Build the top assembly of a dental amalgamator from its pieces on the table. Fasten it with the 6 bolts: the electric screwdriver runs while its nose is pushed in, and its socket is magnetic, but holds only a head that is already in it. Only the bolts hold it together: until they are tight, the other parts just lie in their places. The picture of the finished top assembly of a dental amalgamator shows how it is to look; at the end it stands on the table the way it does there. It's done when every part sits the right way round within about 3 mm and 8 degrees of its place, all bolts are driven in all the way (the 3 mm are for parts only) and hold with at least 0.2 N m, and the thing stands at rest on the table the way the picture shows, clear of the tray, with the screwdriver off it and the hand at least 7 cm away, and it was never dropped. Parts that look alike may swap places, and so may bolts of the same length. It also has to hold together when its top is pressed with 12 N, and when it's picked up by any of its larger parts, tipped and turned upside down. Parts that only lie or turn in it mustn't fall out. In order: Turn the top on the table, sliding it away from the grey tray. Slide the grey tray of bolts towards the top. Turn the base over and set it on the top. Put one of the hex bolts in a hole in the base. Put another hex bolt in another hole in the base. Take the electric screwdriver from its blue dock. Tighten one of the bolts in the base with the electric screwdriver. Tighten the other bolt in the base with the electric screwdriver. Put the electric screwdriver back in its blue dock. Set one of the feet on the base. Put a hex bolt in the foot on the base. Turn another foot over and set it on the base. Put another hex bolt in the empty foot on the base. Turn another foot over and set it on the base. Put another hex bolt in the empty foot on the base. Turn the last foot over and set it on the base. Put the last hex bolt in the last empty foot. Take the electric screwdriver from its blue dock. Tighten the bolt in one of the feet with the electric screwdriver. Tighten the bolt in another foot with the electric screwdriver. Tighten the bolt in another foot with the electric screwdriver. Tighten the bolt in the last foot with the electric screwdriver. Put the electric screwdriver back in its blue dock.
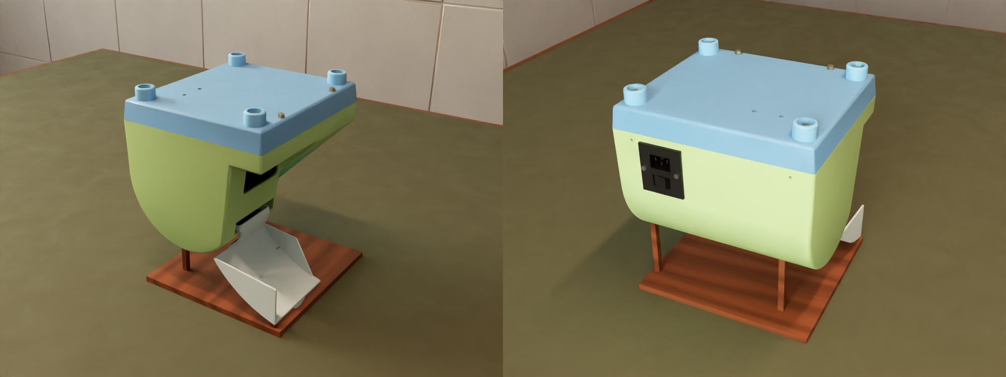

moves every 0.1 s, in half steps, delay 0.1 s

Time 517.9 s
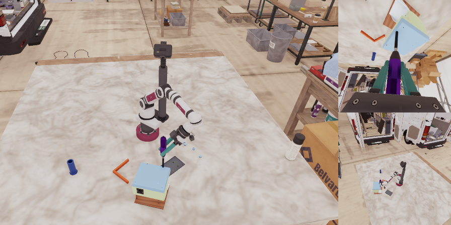C538 R497743475432570478526495404030

R493500514488500492500
R492502517485502491500
R490502518485502491500
R490502518486502493500
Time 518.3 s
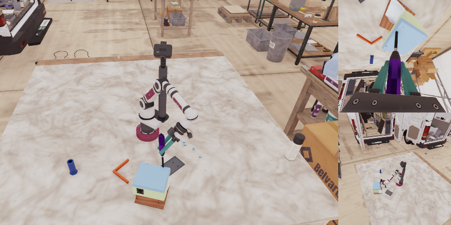C538 R496743478437571470526483405030

R490502518488502492500
R490502516486502493500
R490504516486502493500
R490504516488502492500
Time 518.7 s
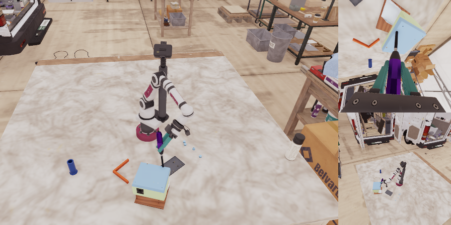C538 R494744481441571461524470408030

R491502513489500494500
R494498511491500495500
R499494507494502496500
R499490503495502498500
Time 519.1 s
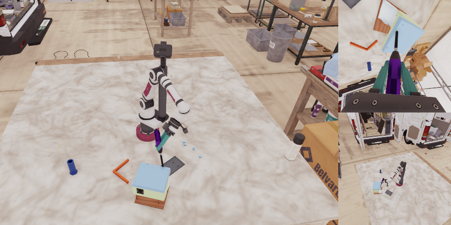C538 R492744483444570456522461411030

R494482501498500501500
R487472500504500505500
R470470496514504507500
R452476496523506512500
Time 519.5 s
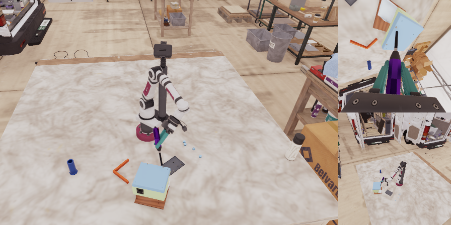C538 R490740484443570457522463410030

R439484497527508512500
R436490499532508512500
R428494500533510509500
R418496503532512507500
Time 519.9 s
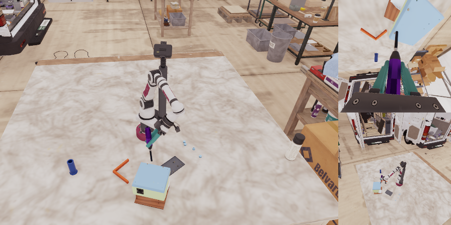C538 R477737483436573477519485403030

R407496503523516507500
R401496499513520509500
R396498499505522511500
R395500502498522510500
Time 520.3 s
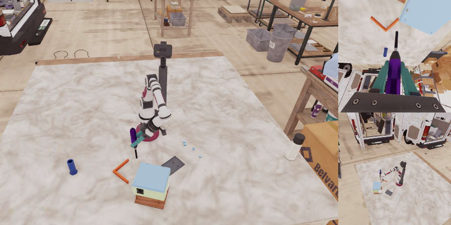C538 R457737483431573497506501400030

R397504506495520509500
R397510510498518505500
R396514513501518502500
R397516514502516499500
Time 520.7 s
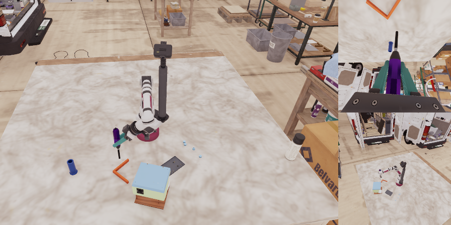C538 R434738485429570506491499400030

R399518515503512501500
R403518514503512501500
R406518515502514499500
R403518518500514500500
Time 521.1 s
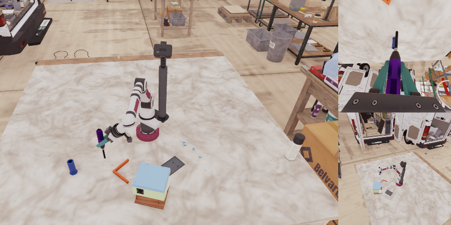C538 R413743488431571515480502402030

R402518521499512503500
R401518519497510503500
R401518519499510503500
R401518519499512503500
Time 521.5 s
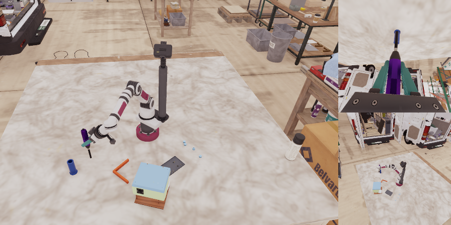C538 R391747492432571521471501404030

R404520520497512503500
R405522519499510503500
R413524520499510503500
R423528520499510503500
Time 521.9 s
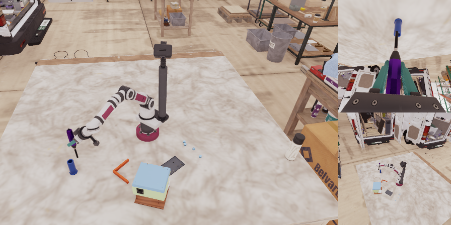C538 R371752497434570527463501407030

R440530519499506503500
R456532514501504502500
R473528508
R488522503
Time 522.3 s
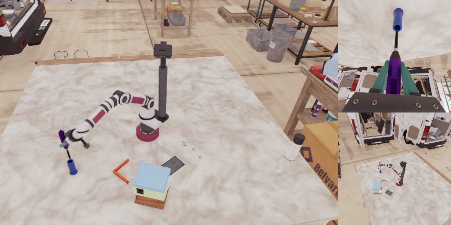C538 R359759501435570531458501409030

R497512499498500501500
R499504498
R500500500
hold
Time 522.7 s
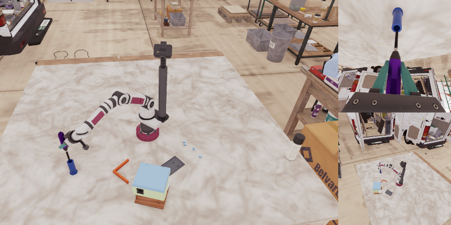C538 R358761501435570530458500409030

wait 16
R500510500
R501528502
R501542502
R500550500
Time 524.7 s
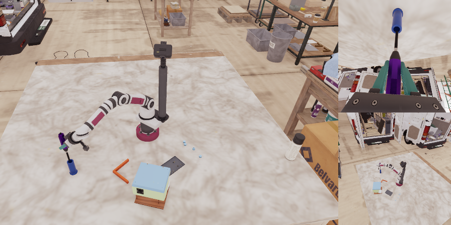C538 R358764501435570530458500409030

R502552499
R502552499
R501554497
R501552497
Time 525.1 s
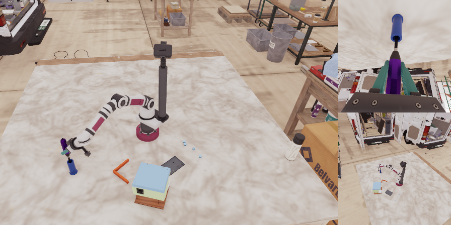C538 R358776501435570530458500409030

R500550500
R500546500
R500536500
R500524500
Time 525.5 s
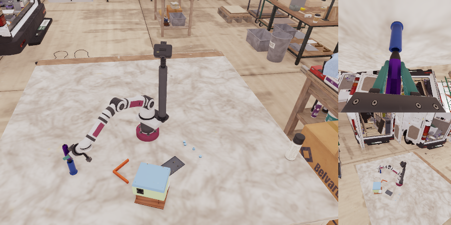C538 R358787501435570530458500409030

R500512500
R497508499500500500524
hold
hold
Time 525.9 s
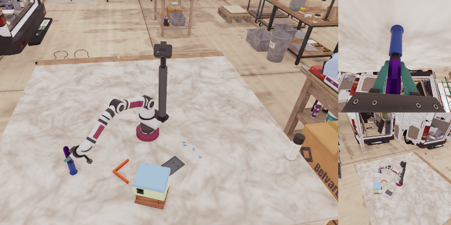C538 R358790501435570531458501409030

R497502499
hold
hold
hold
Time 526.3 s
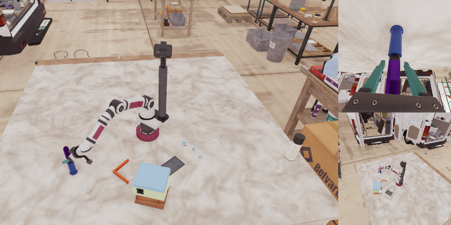C538 R358791501435570531458500409054

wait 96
R504494498
R516482492
R528470489
R534464487
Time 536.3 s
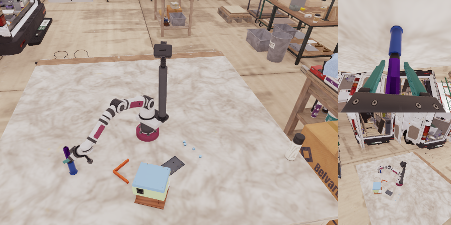C538 R360788500435570530458500409054

R541464488501500497500
R552464489503498492500
R566470494504494485500
R580488503506490475500
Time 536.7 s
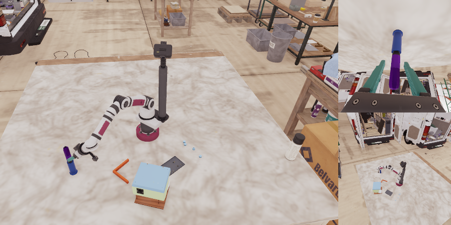C538 R370780497437572530460503409054

R592504513508488465500
R597514519507488464500
R600518520507488464500
R602522521507486464500
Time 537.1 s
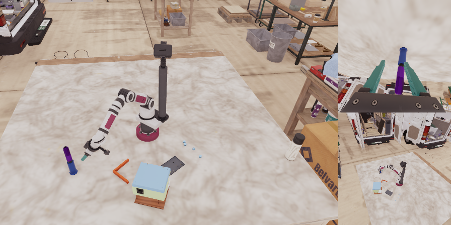C538 R390781500452583528471515406054

R606524524507488464503
R609524527508488465500
R612522528508488465497
R614520529508490465500
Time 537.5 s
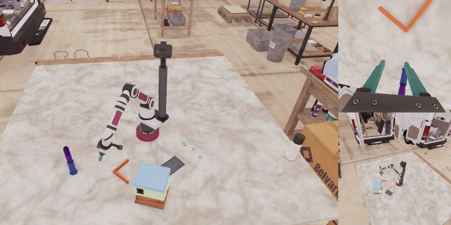C538 R413785505470591529486526404057

R612520528509490467496
R613520530509488467500
R614518532509488467500
R611518531509490467500
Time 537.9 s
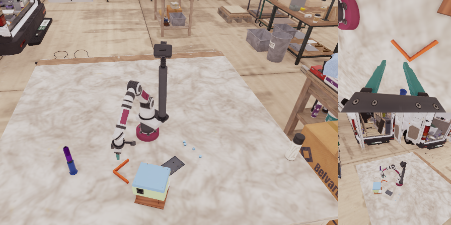C538 R437789511488594533501533406049

R609518531506490466497
R610516533506488466500
R610516533506488466500
R610516533506490466500
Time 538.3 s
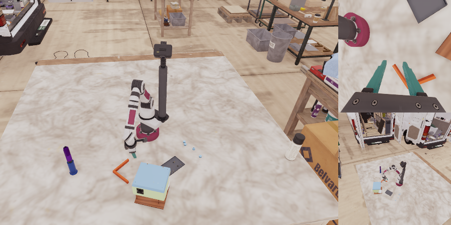C538 R460793518506593537517536408046

R608516534507490468496
R606516535507488468500
R607516537506490466500
R606518539505492467500
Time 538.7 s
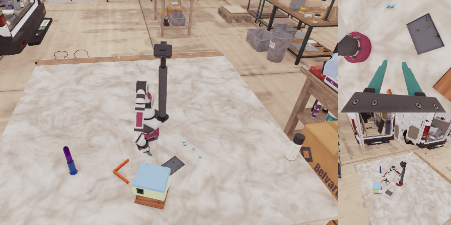C538 R483796526522587543533535412042

R603518538505490467497
R603518538506490469507
R603518537504492470500
R602514539504492470500
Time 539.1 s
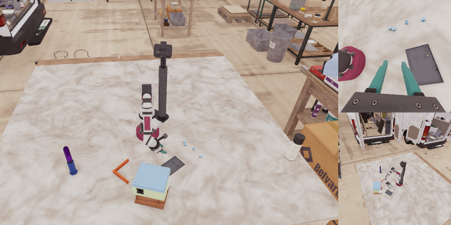C538 R505800534537579549547529417039

R600512540504490470497
R601512544504490470507
R602512545503490468500
R601510544503490468500
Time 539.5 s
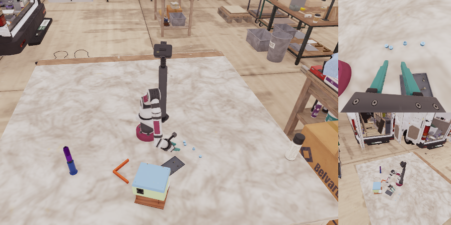C538 R527803543548569554559521422036

R600510540503490468500
R591514535503490468500
R578518530500492471500
R559522523500496476500
